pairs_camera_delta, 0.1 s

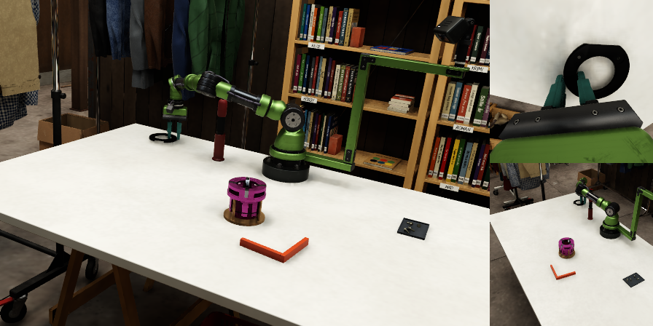R -294 -112 2152, -9 94 32, -99 -7 -9, 26. Camera 633, 9 -94 -32

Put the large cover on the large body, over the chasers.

position x=+1 y=-12 z=-7 rotation rx=+0.0 ry=-0.5 rz=-0.2 grip=-26
